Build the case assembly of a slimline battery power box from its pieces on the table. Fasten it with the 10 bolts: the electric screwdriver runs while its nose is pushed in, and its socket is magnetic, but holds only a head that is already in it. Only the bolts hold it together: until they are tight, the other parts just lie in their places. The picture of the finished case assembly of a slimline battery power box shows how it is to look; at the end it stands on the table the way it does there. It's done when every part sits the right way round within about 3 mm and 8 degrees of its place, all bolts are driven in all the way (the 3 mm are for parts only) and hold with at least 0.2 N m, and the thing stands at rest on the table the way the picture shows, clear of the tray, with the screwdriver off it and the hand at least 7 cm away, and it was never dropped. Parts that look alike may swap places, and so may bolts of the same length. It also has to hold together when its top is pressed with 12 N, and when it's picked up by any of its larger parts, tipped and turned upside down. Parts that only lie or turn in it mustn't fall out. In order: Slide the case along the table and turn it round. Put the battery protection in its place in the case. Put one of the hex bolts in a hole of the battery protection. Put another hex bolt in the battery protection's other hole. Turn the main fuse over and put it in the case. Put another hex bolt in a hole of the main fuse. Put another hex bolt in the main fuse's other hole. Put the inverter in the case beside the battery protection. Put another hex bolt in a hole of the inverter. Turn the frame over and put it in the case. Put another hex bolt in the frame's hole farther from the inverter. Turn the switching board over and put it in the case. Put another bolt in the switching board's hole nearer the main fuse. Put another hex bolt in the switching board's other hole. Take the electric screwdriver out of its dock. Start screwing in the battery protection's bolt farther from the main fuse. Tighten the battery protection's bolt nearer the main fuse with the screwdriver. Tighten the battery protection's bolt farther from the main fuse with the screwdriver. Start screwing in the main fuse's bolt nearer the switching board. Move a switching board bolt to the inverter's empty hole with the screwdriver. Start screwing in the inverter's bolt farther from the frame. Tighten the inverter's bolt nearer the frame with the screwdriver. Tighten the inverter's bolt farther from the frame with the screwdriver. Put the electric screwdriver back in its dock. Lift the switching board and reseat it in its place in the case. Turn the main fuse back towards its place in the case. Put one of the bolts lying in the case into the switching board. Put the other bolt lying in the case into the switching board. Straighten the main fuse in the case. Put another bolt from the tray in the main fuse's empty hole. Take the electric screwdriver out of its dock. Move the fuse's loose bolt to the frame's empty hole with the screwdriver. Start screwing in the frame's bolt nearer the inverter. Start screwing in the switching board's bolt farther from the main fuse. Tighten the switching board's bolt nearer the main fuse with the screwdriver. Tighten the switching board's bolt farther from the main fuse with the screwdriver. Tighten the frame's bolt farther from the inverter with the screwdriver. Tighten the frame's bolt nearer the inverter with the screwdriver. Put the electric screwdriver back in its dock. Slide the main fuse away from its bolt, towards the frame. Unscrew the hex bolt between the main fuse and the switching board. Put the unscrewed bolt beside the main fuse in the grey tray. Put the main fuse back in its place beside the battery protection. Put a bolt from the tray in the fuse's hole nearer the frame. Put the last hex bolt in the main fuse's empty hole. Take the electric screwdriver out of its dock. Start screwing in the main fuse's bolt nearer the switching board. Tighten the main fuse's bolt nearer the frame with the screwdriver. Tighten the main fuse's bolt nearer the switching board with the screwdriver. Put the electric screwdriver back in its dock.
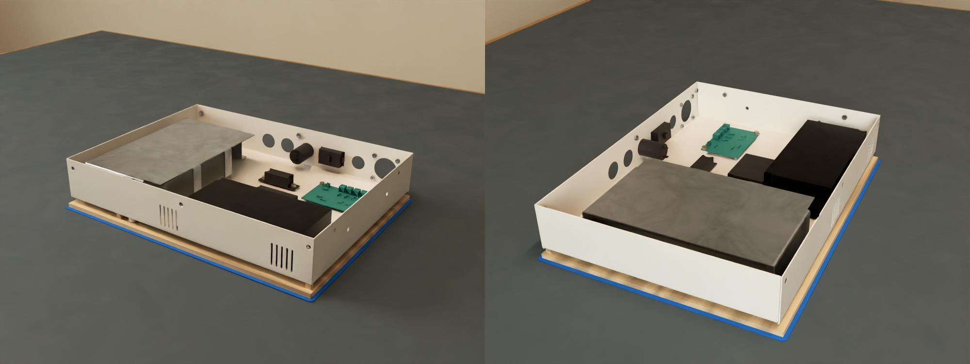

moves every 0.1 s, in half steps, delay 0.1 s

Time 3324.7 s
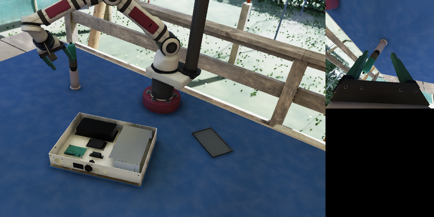C536 R414651524519583553410536475068

R496490546522550531500
R496490546521548532500
R497490542521544532500
R499496542518538526500
R503504537513530519500
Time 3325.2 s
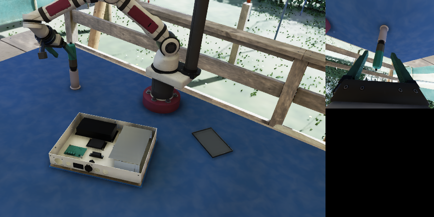C536 R413648536520578560403508522068

R503512527508516513500
R503516517504506505500
R503512510
hold
hold
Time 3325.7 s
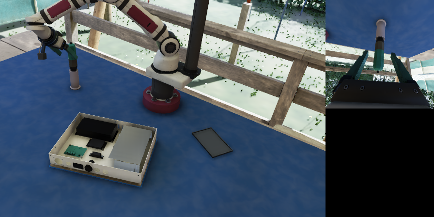C536 R414651542521576561406500533068

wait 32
R502506504
R504520515
R508532523
R510536527
R512536528
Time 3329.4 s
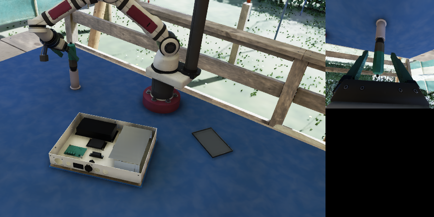C536 R415655544521576561405500533068

R512536528
R510532527
R506524522
R504516515
hold
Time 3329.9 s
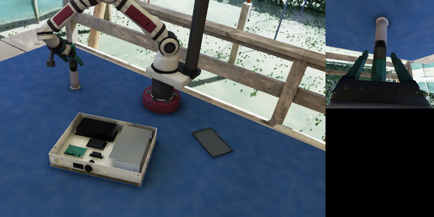C536 R417664551521576561405500532068

R500502500
hold
R500500500500500500460
R500500500500500500460
R500500500500500500460
R500500500500500500460
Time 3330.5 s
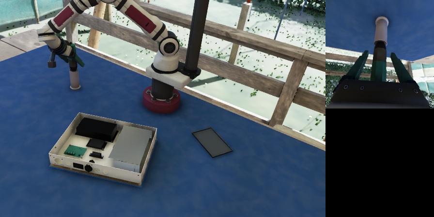C536 R418665552521576561405500532061

R500500500500500500460
R500500500500500500466
hold
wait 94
R500488500
R500470500
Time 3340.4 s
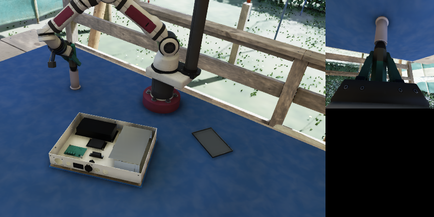C536 R418665552521576561405500533034

R498450499
R500436497
R501430498
R500430500
R498432499
